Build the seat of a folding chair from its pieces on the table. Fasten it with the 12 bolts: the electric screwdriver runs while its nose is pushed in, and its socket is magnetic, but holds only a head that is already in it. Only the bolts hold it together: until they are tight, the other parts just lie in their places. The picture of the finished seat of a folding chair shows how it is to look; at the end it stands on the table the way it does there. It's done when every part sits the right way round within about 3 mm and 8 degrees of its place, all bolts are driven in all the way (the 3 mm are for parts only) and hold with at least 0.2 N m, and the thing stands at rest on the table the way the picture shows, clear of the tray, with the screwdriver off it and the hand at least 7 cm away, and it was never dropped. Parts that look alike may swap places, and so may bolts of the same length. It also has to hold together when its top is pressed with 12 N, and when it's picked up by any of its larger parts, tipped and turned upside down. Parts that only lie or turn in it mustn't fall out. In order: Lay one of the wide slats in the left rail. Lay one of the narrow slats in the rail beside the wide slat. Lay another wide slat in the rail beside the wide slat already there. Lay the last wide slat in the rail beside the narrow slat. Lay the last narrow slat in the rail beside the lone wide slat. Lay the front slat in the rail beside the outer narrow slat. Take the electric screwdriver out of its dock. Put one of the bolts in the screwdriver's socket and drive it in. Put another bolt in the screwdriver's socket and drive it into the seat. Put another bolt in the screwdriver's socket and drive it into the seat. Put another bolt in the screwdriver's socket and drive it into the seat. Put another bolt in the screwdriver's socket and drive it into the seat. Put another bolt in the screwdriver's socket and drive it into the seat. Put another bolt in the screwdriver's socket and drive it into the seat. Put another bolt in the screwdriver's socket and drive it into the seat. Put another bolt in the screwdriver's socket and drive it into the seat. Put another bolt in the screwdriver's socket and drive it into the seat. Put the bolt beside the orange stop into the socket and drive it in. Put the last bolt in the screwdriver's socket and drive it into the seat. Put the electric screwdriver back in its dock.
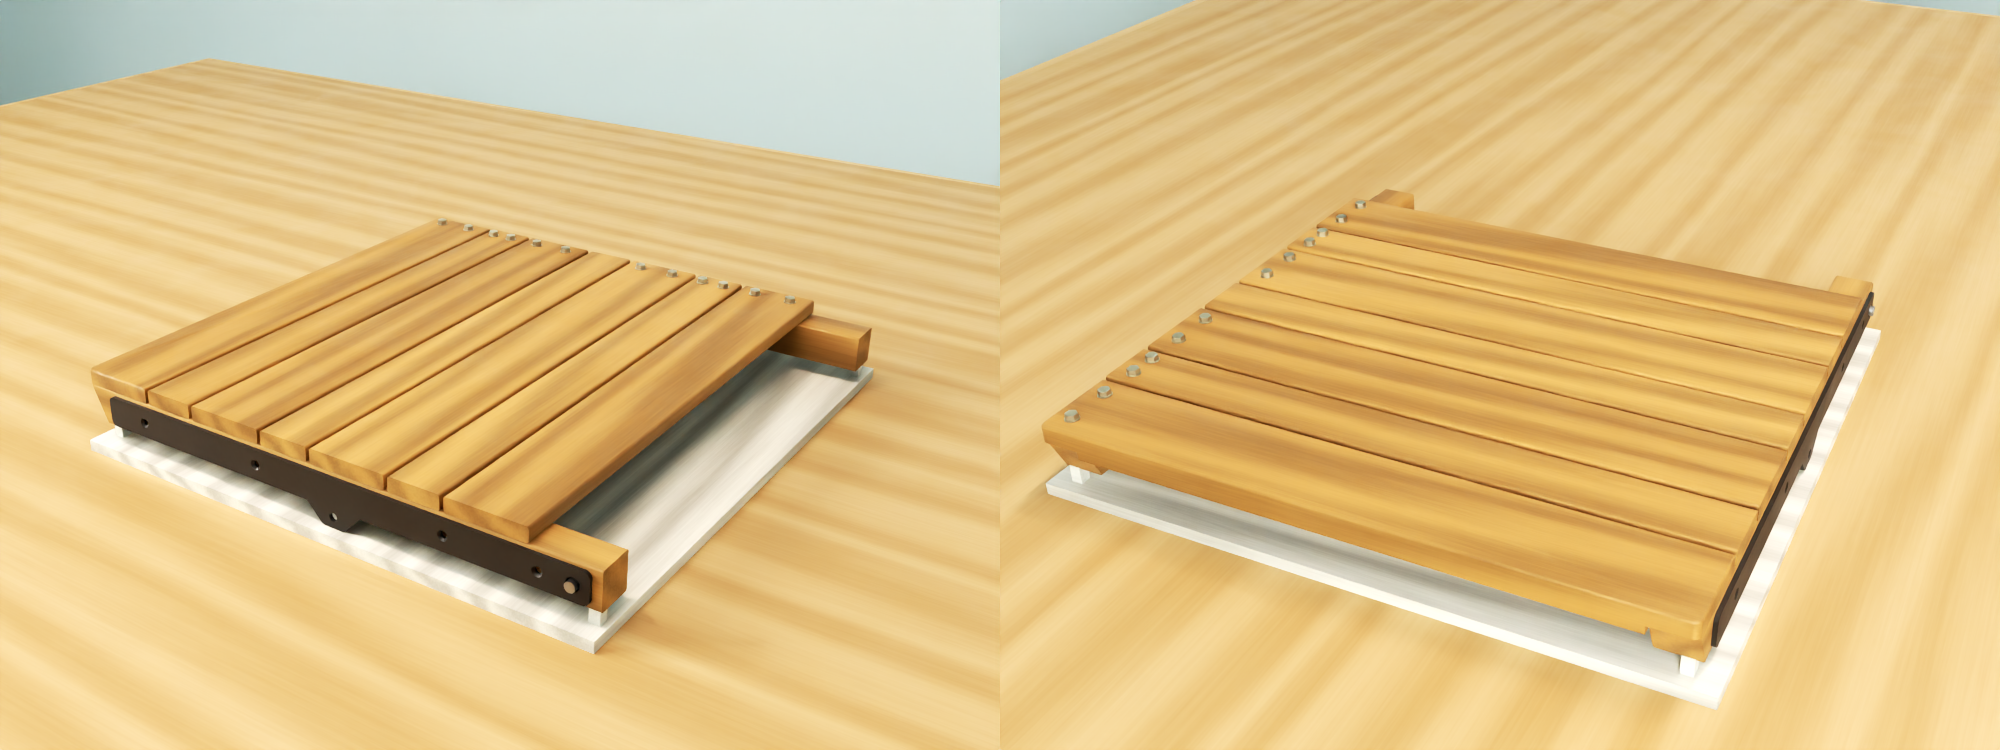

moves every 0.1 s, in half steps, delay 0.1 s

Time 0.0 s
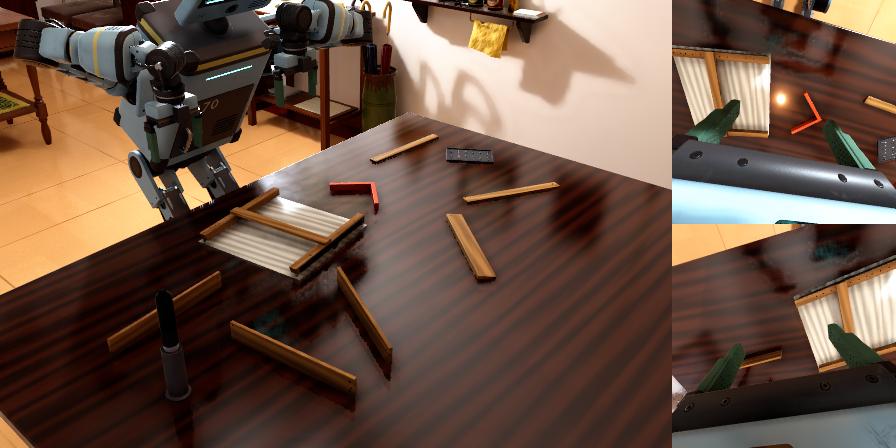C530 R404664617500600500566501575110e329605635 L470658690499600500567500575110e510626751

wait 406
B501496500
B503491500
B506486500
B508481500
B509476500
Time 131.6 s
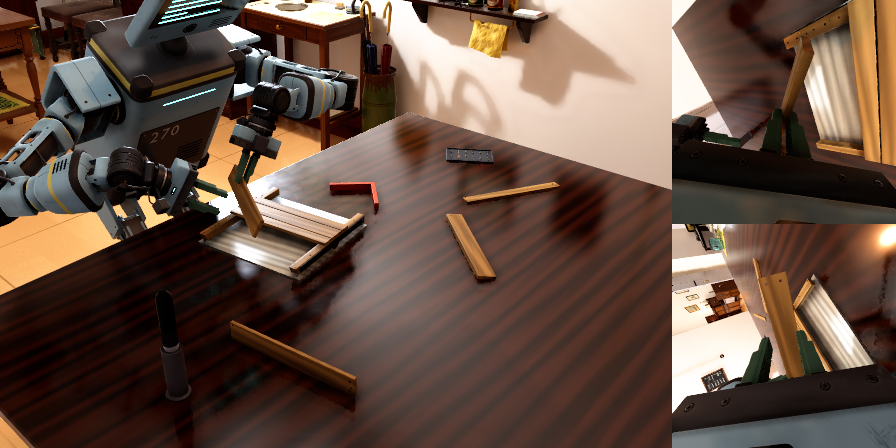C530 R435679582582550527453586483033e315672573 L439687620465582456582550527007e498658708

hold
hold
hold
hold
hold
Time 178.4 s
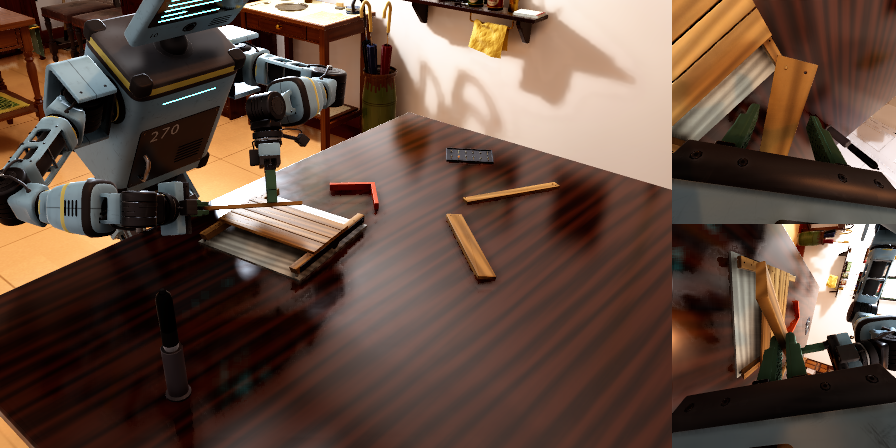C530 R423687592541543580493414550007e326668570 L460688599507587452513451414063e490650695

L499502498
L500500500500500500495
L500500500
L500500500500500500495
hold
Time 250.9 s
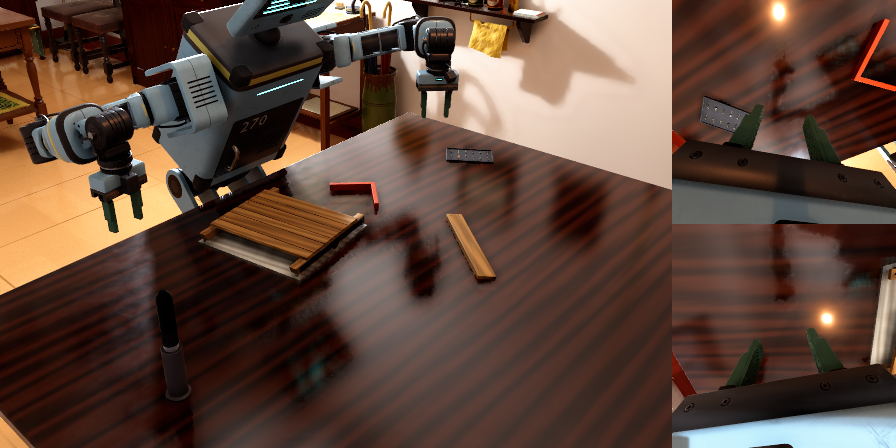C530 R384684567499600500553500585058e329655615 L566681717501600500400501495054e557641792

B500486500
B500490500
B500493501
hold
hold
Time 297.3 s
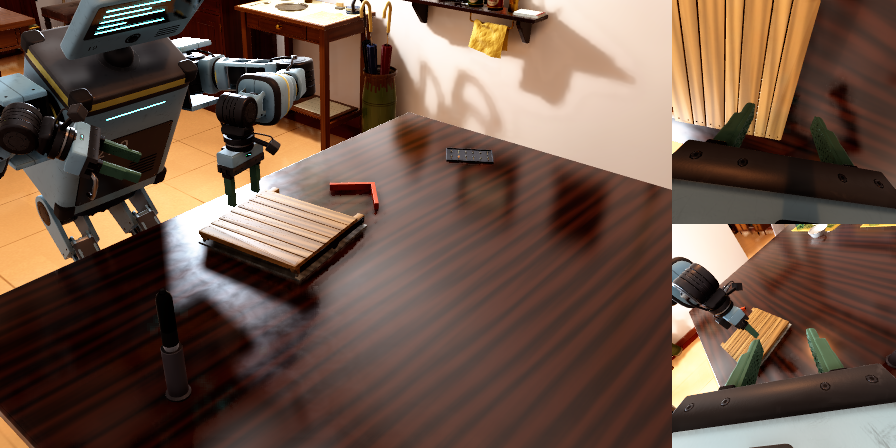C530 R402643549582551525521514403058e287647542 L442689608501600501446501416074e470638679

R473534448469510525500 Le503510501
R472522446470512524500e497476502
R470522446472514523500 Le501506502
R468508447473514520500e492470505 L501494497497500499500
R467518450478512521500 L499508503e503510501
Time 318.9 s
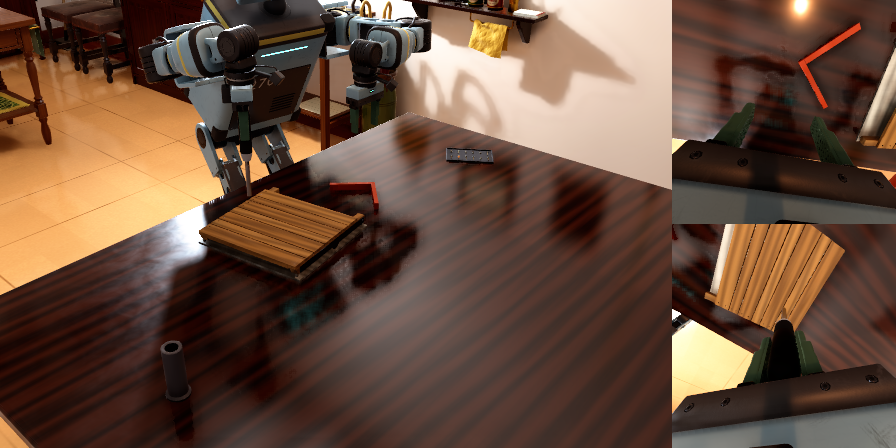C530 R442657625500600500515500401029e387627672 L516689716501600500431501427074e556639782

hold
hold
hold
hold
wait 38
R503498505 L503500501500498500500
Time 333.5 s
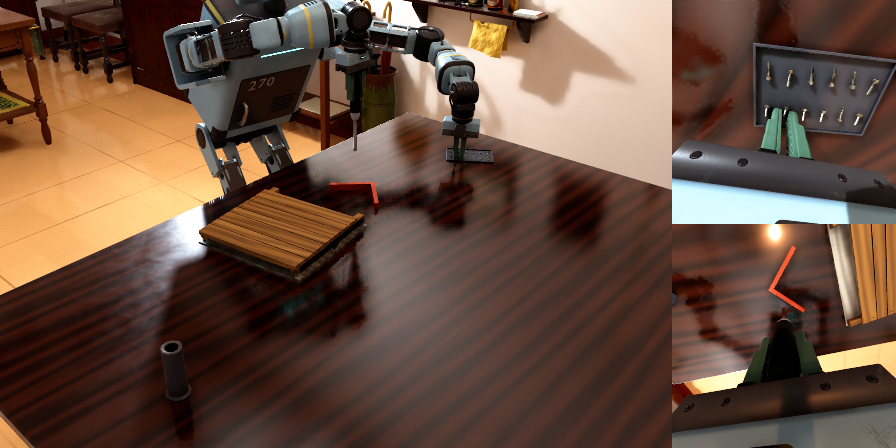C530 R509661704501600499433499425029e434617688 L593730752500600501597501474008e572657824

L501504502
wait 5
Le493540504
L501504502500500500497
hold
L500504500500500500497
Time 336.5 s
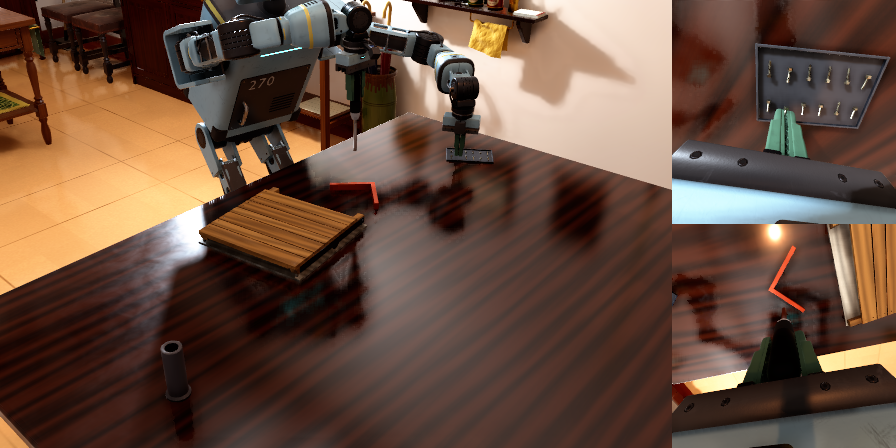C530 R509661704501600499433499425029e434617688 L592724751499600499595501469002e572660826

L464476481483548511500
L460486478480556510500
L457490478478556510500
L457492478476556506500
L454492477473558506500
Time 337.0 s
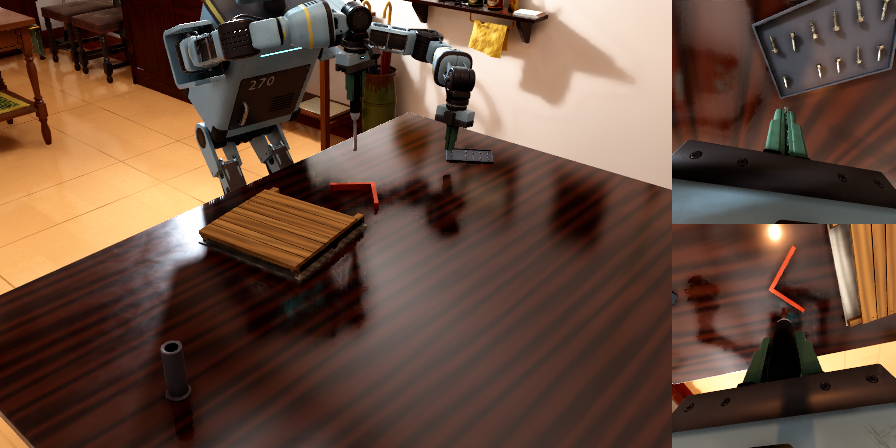C530 R509661704501600499433499425029e434617688 L581719746487598485571499429002e572661830

L453490476472558504500
L453490476468558502500
L453490476467556500500
L457492478467554497500
L460490478466552496500e499506510
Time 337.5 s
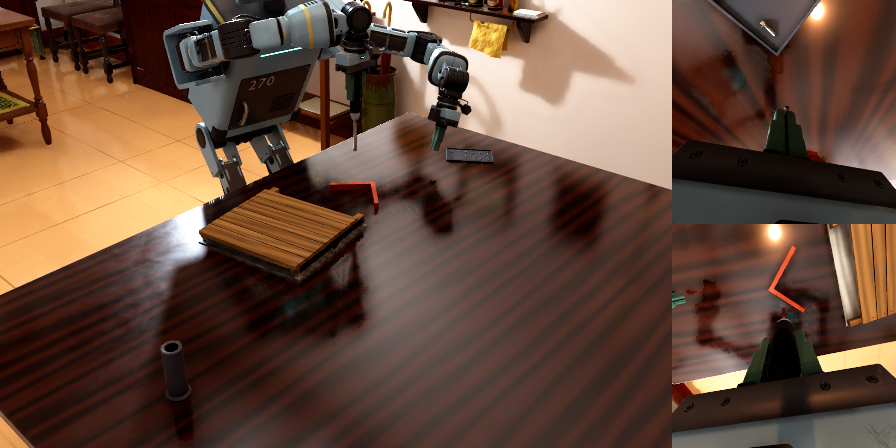C530 R509661704501600499433499425029e434617688 L570717740474592471530478407002e571663832

L457488478463552495500
L456486473460552493500
L456488473457550490500
L459490477457548490500
L460492478459546488500
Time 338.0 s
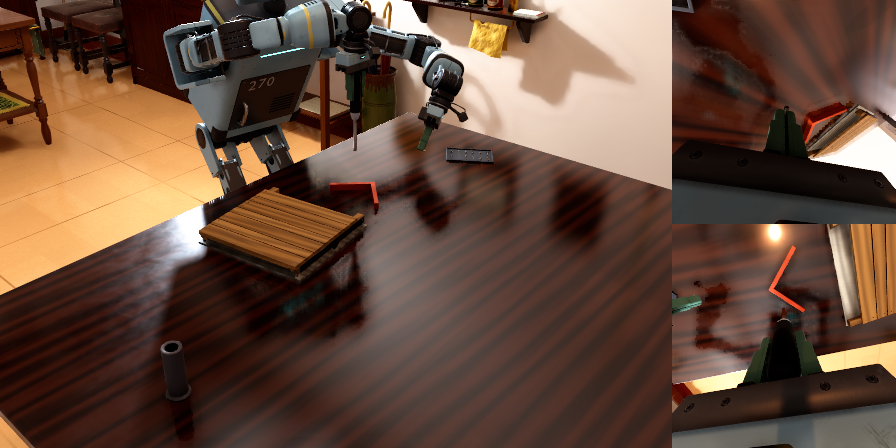C530 R509661704501600499433499425029e434617688 L557713733460580454478443421002e570668835

L458494480458544487500
L455494479454542485500
L453494478450540482500
L454492477449540481500
L455492479451538479500
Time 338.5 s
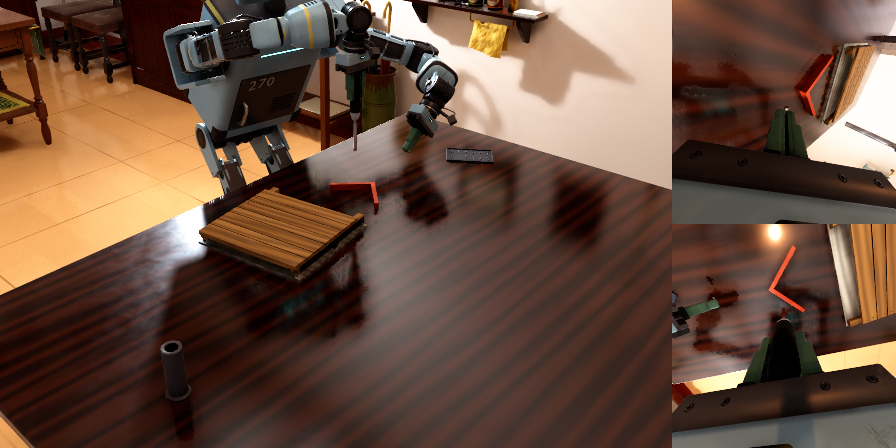C530 R509661704501600499434499425029e434617688 L545712727450564442444425466002e568675835

L457492482452534481500
L457494482451532479500
L457494478447530477500
L455492475444528477500
L456492476443526475500
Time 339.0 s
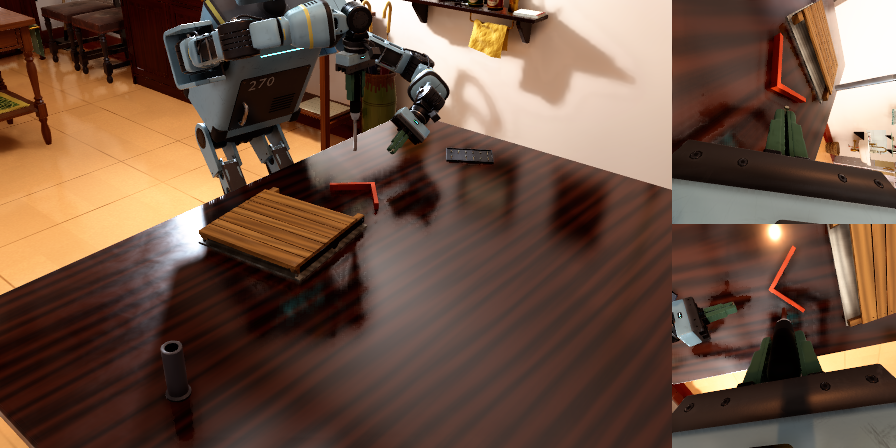C530 R509661704501600499433499425029e434617688 L533710721441545433427435521002e563685834

L455492479445522474500
L457492482448518474500
L459494481448516474500
L458494480448516474500
L458496475451512477500
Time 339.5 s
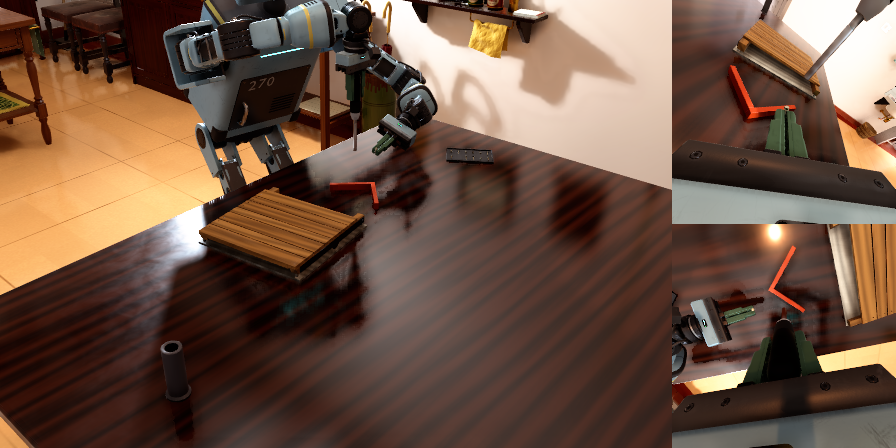C530 R509661704501600499433499425029e434617688 L523708716437526427423471557002e557695833

L459498470462508482500
L463500469476504489500e478520469
L473498470490502495500
L480498477496500498500
L486500485
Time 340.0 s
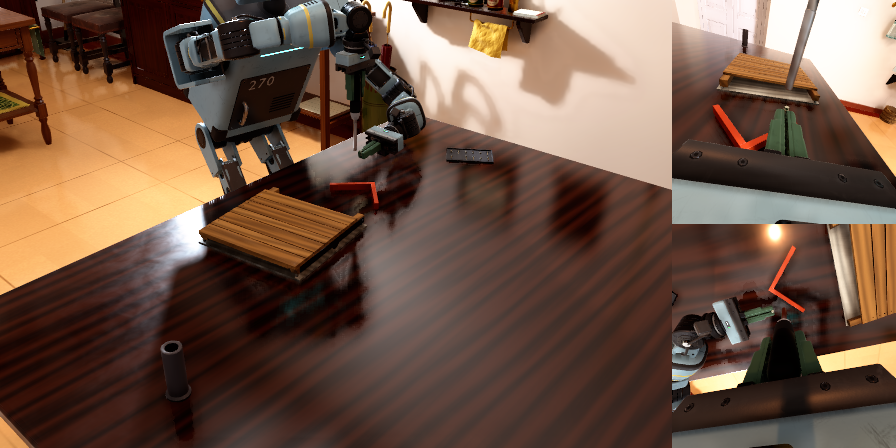C530 R509661704501600499433499425029e434617688 L512707707434513426425500567002e549704824

L493500493
L498500497
hold
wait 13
L497498499
L496498498
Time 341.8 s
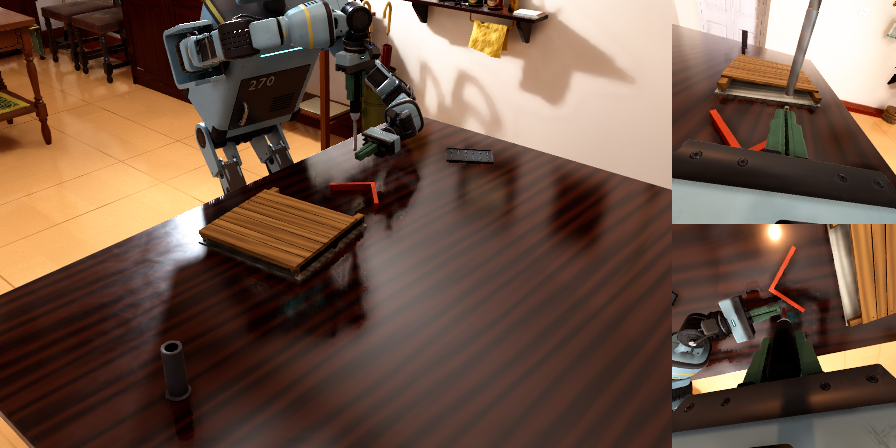C530 R509661704501600499433499425029e434617688 L511707706434513426425500566002e549704823

L495498496
L496498493
L496496493
L497494495
L497496495
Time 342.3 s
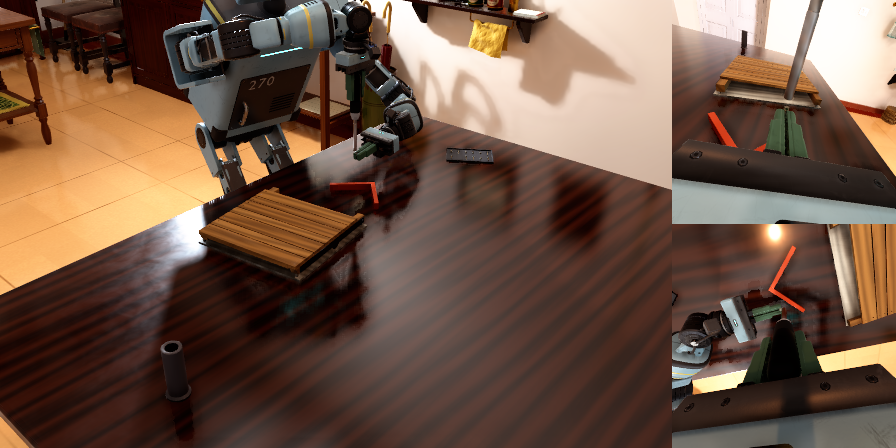C530 R509661704501600499433499425029e434617688 L510706704434513426425501566002e549704822

L495496496
L495496496
L497494495
L498492497
L499494498
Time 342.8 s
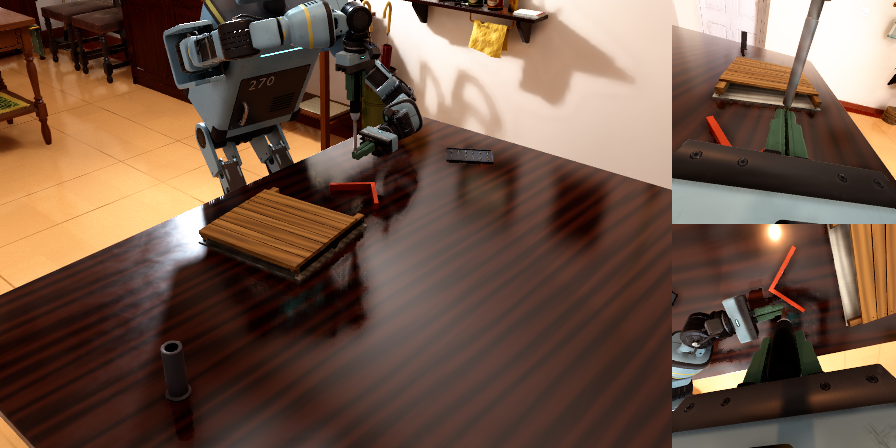C530 R509661704501600499433499425029e434617688 L509705703434513426425501566002e549703821

L500496500
L500496500
L500494500
R500500500 L499490498
L499486498
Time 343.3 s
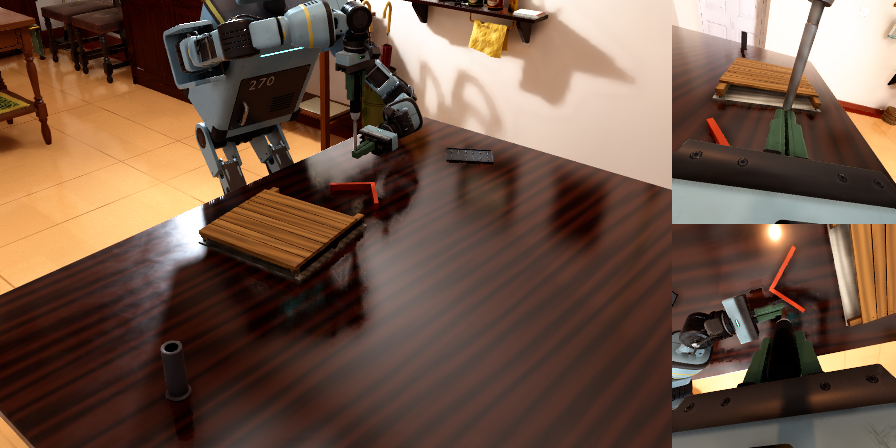C530 R509661704501600499433500425029e434617688 L509704703434514426425500566002e549703820

L500482500
L500484500
hold
hold
hold
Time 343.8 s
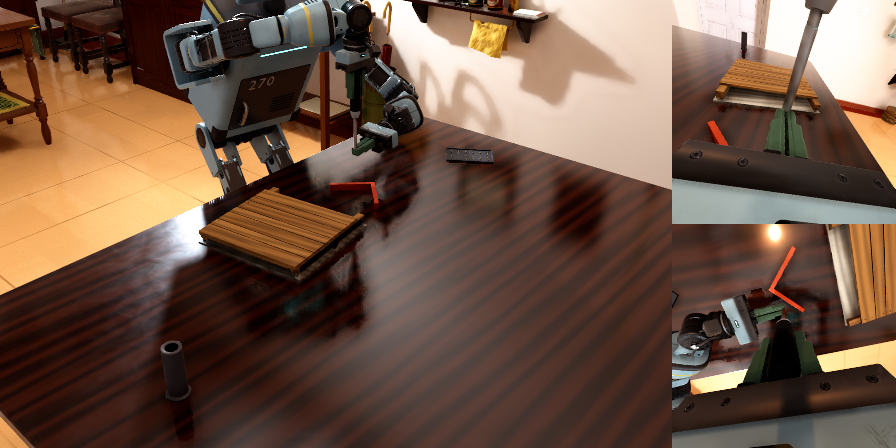C530 R509660704501600499434499425029e434617688 L509702703434515426425500566002e550702820

L500496500
L500500500
L500500500
hold
hold
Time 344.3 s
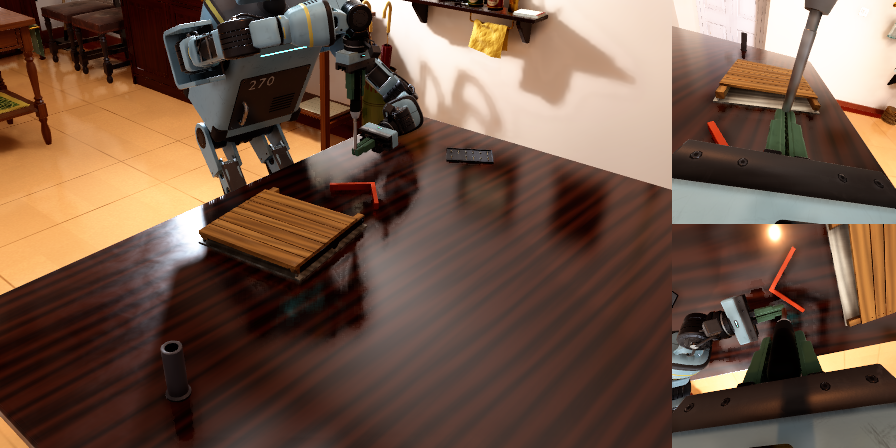C530 R509661704501600498434499425029e434617688 L509702703434514426425501566001e550702820

hold
hold
hold
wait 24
L500498500498500501514
L500498500500500500508
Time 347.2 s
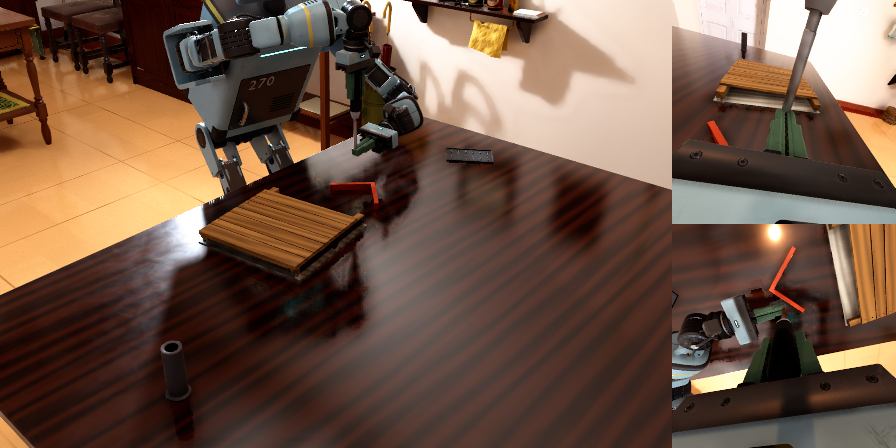C530 R509661704501600499433499425029e434617688 L509702703434514426425501566001e550702820

hold
L502504503500500500500
R500498500 L505502508
L514502517505500504500
R499494496 L523502528514498507500
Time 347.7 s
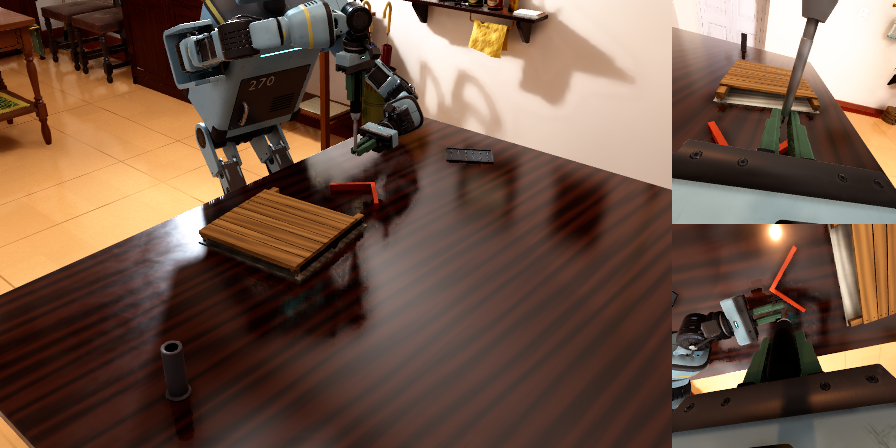C530 R509662704501600499434500425029e434617688 L509702703434514426425501566011e550702821

R492492491 L530504535525494512500
R485490488497500502500 L532506539535492518500
R470492479 L528506539546488523500
R452496467 L525506539554486527500
R441500457 L524506541557482529500
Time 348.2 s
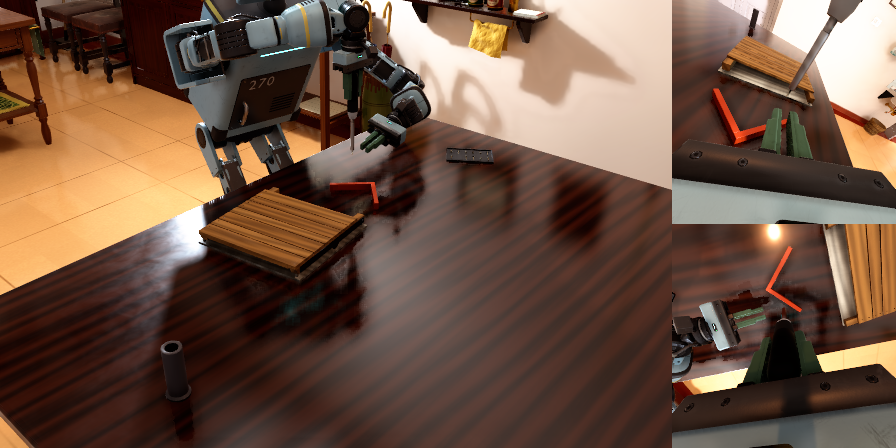C530 R506660701500600499434499425029e431617686 L516703712436524427423473558009e557694829

R435500452 L528508544559478528500
R426500445 L531508544558476527500
R417500439 L532508541555476526500
R414502437e410506475 L531508540552472526500
R413502435 L532508539554468524500
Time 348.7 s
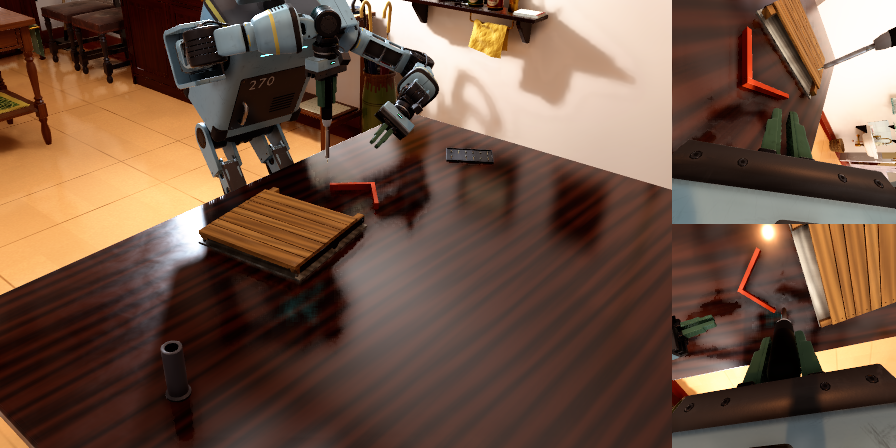C530 R487661687501600499434500425029e412619677 L524705724442546433428432516009e565680837

R411504436 L534508538554466524500
R409506437 L536506536553464523500
R411510441 L536508534552460521500
R416512445 L537508531551458519500
R423512448e428514504 L538510530549456521500e508468505
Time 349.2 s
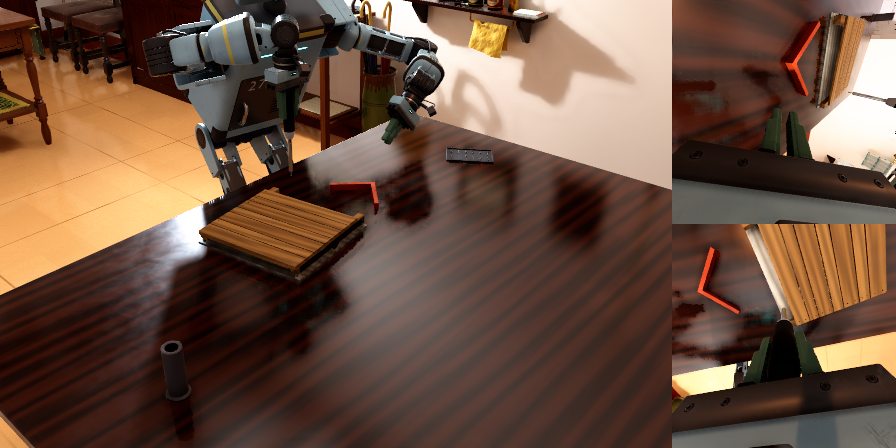C530 R462663670501600499434500425029e387624673 L534707734451565442449425458009e569670842

R427510447 L543510529548454519500
R430506448 L545508528546454515500
R431508449 L542510525544454512500
R433506453 L545510521540452510500
R434508454 L550512518540448510500
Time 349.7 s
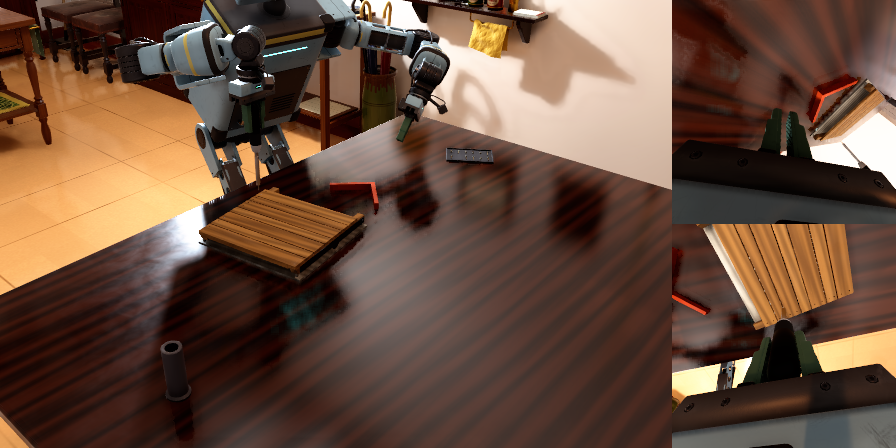C530 R441666654500600499434500425029e367629675 L546710742462582457492451413009e570663843

R439510458 L552512518542446509500
R447516463 L551512519539444505500
R460520471e472508509 L551512519535444503500
R473524484 L551510517533444503500
R486520493 L552508514532444501500
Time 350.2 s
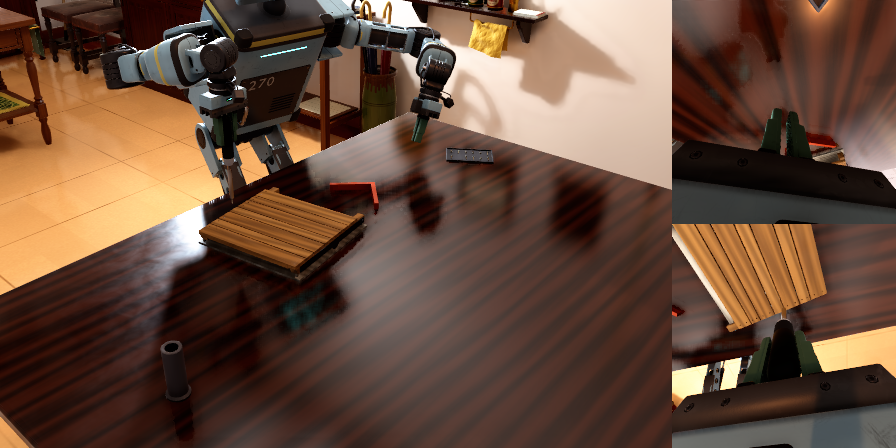C530 R427670645500600500434500425029e360633677 L558713747474592470537481409009e571661841

R494518499 L553512516531442499500
R500508500 L558508512528438496500
L560510511527436494500
L559512510526438493500
L560514508525438491500
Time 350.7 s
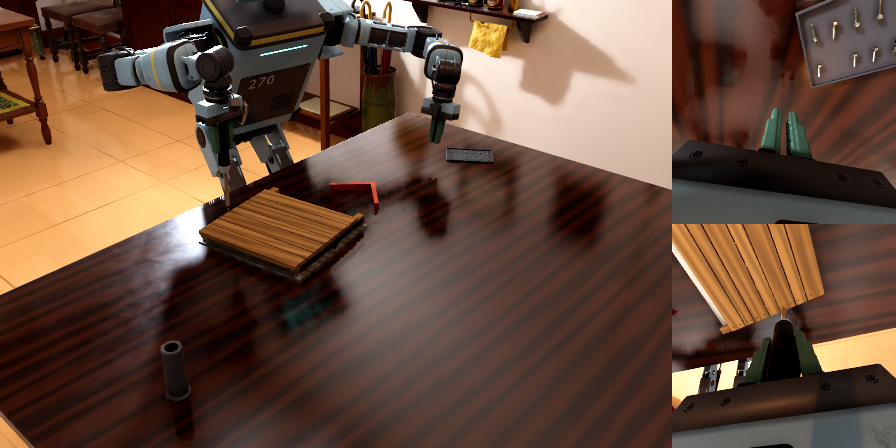C530 R425674644500600499434500425029e358634677 L574715751488598486581502442009e571659835

L555518507520444490500
L545522507515456490500
L528528506510470493500
L514532503504484495500
L506528501501494497500
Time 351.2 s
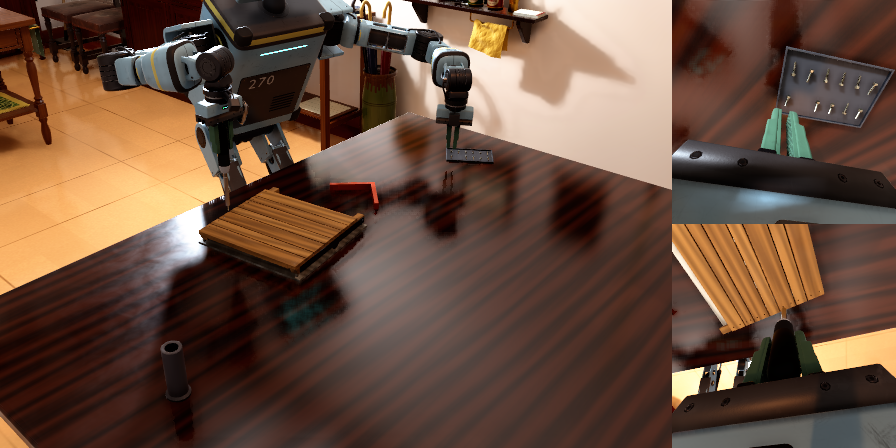C530 R425674644500600499434500425029e358634677 L587721753498600500599502484009e571660828

L503518501
L500510500500500500500
hold
L500500500
hold
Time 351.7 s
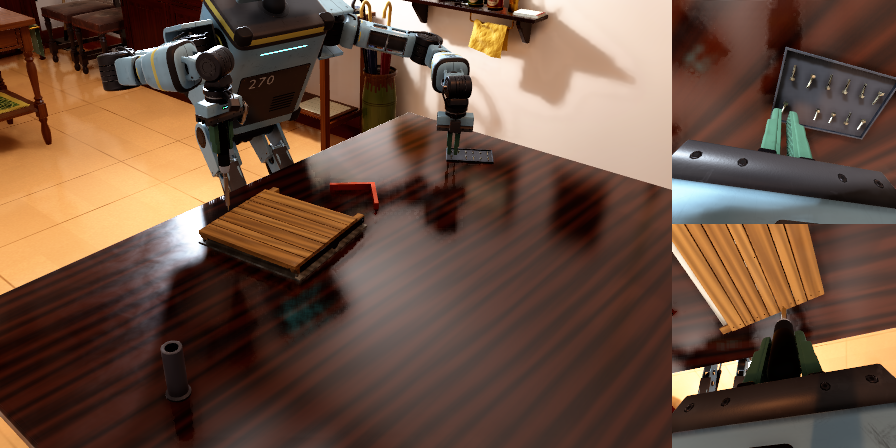C530 R425674644500600499434500425029e358634677 L587725753500600501599501487009e571662828

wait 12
R500500500
R500504500
R501510502
R503512501
R503512501
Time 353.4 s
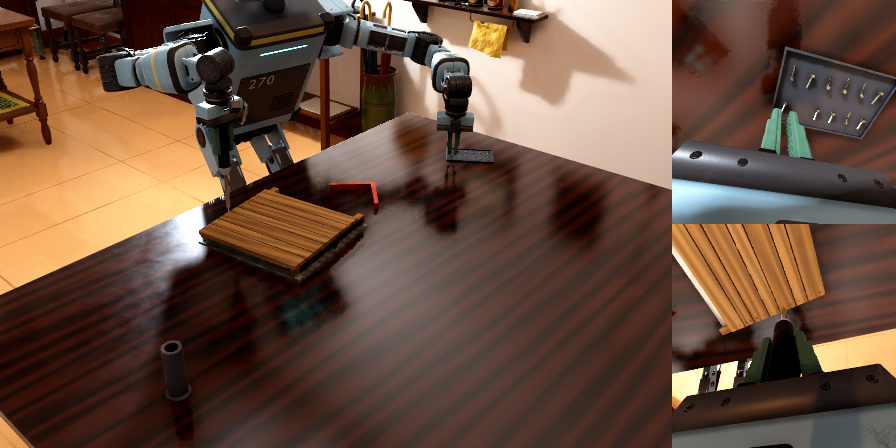C530 R425676644500600499434499425029e358635677 L587725753500600501599500487009e571662828

R501508502
R501506502
hold
hold
hold
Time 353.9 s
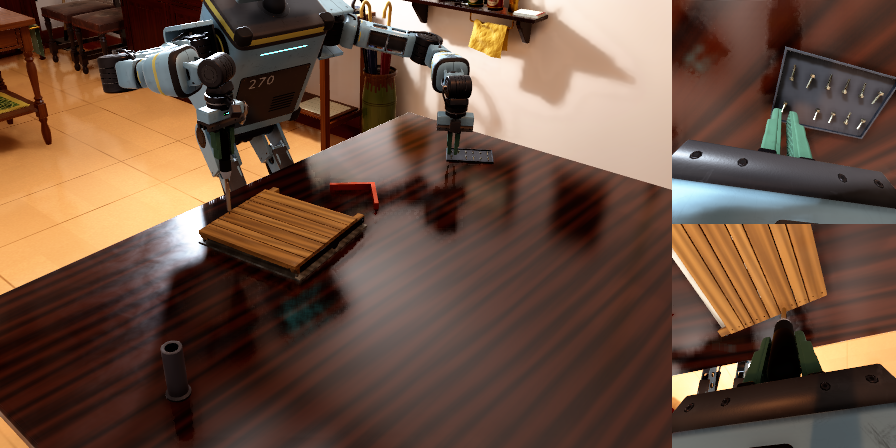C530 R426678644500600499434500425029e358635677 L587725753500600501599501487009e571662828

R498500501
R498502501
R500502500
R500502500
hold
R500502500
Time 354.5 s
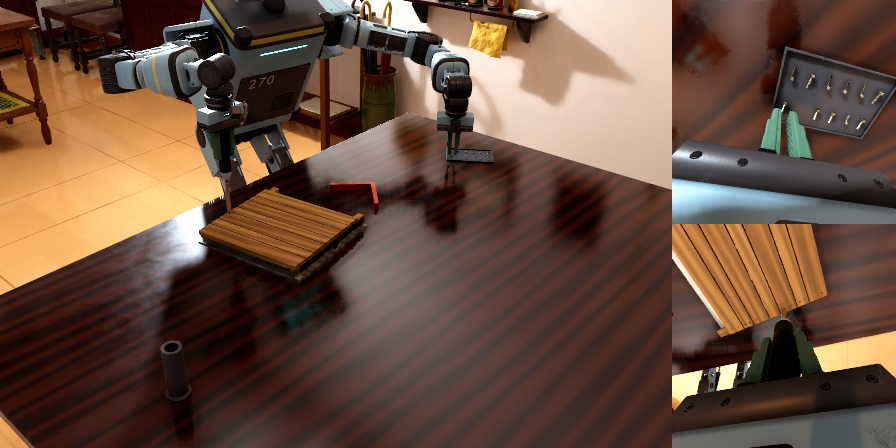C530 R426679644500600499434500425029e357635677 L587725753500600501599501487009e571662828

hold
R500502500
R500502500
hold
R500504500
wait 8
Re514588489
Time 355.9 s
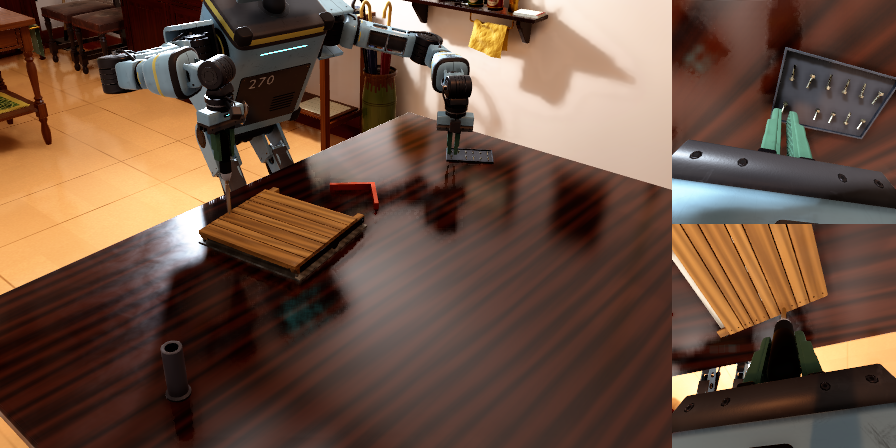C530 R426679644500600499434500425029e357636677 L587725753500600501599501487009e571662828

R500506500
R497502499
R497508499
R498510501
R500508500
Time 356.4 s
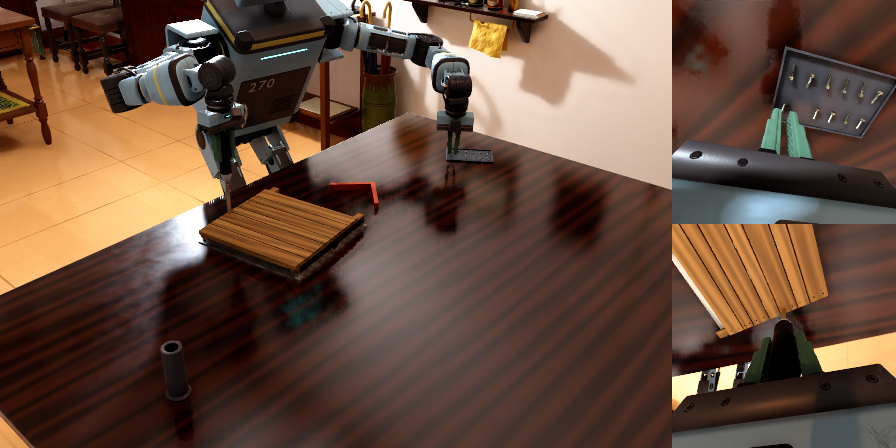C530 R426680644500600499434499425029e359647676 L587725753500600500599500487009e571664828

hold
hold
hold
hold
R500508500e502514499
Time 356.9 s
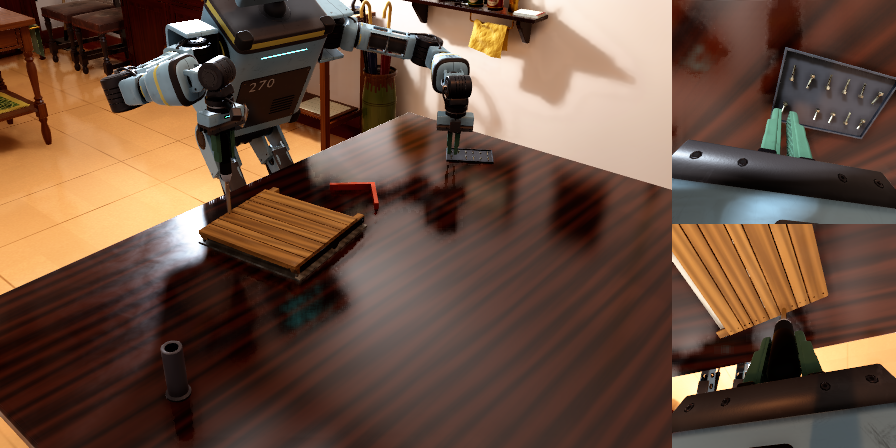C530 R426680644500600499434499425029e359647675 L587725753500600501599500487009e571664828

R500510500
hold
R500508500
R500510500
R500512500
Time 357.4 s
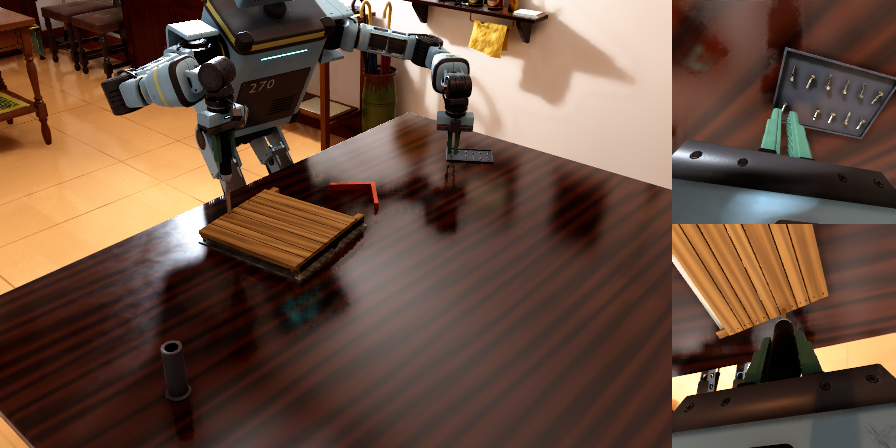C530 R426680644500600499434499425029e360648675 L587725753500600500599500487009e572664828

hold
hold
hold
R500510500
R500512500
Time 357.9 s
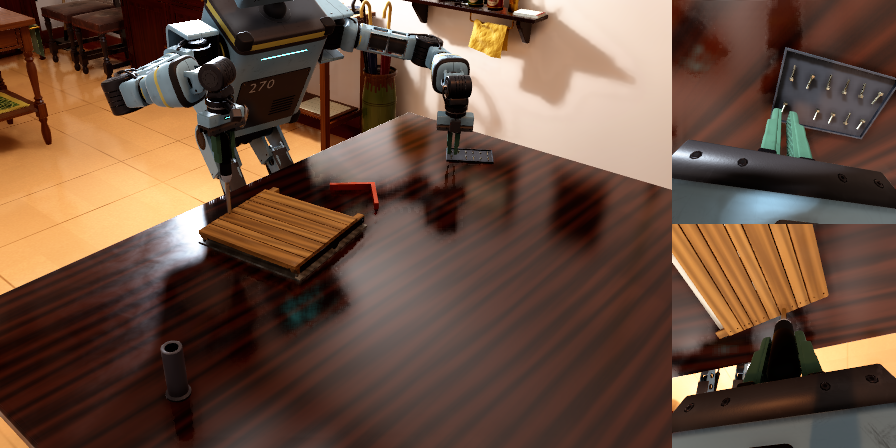C530 R426681644500600499434499425029e359649675 L587725753500600501599500487009e572664828

hold
hold
hold
hold
hold
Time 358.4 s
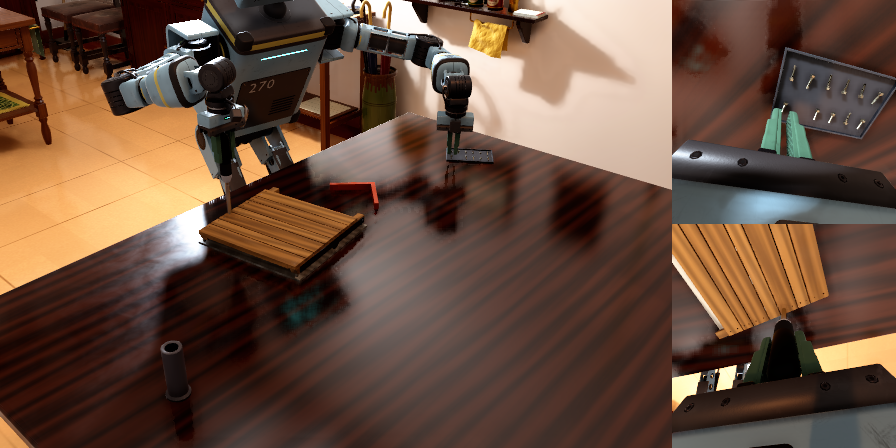C530 R426681644500600499434499425029e359649675 L587725753500600501599500487009e572664828

hold
hold
hold
R500512500
hold
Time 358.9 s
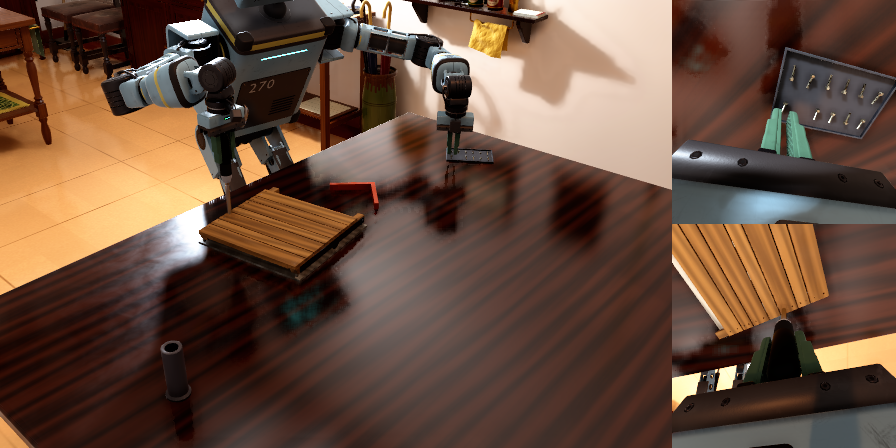C530 R426681644500600499434499425029e359649675 L587725753500600501599500487009e572664828

hold
L499502498
L501508497
L501514497
L499514498500502500500
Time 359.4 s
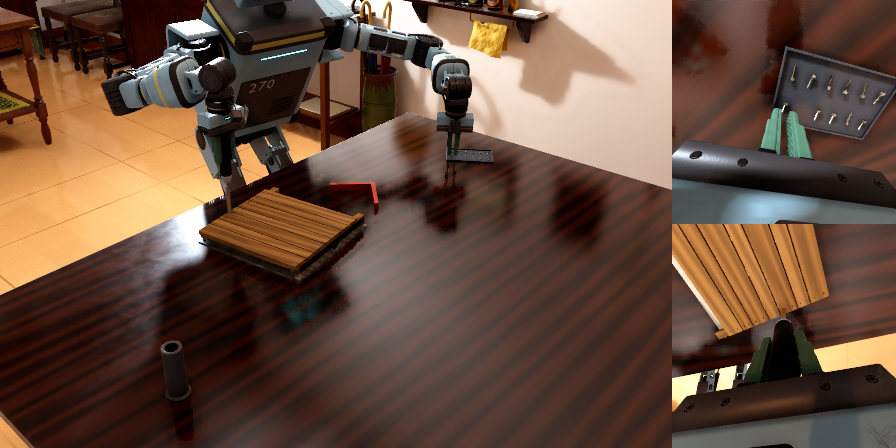C530 R426681644500600499434499425029e359649675 L587727753500600501599501487009e571665828

L499510498
L499508498
R499512498 L500508500
L500508500
L502506499
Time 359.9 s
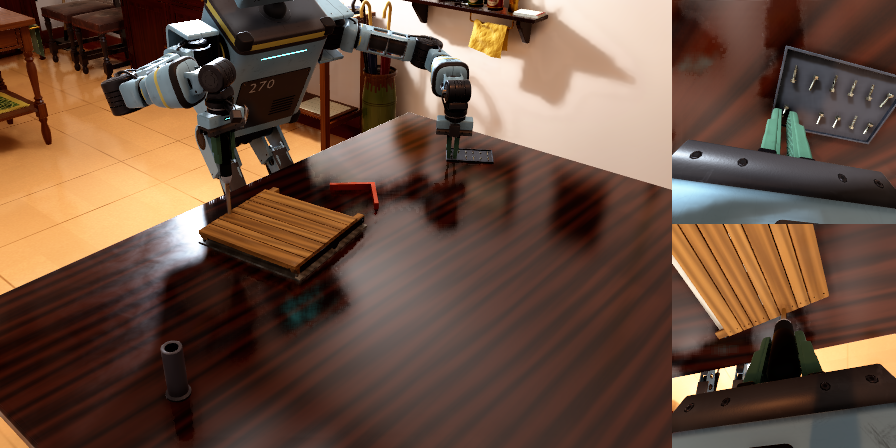C530 R426681644500600499434499425029e359649675 L587729753500600500599501486009e571665828

L502508499
L502506499
R500512500
L502504499
hold
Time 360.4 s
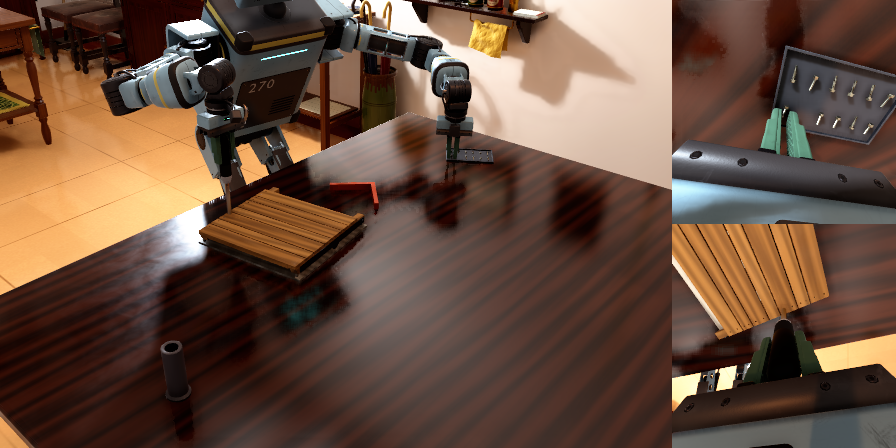C530 R426681644500600499434499425029e359649675 L587729753499600500599501486009e571666827

hold
hold
hold
R500512500 Le490532499
hold
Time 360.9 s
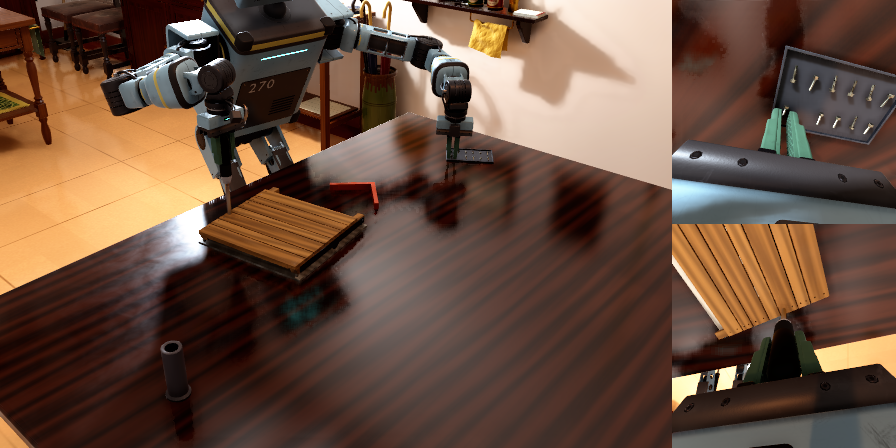C530 R426682644500600499434499425029e359649676 L587729752499600500599501486009e570668827

L500502500
L500498500
R500514500
R500512500
L501502497
L501506497
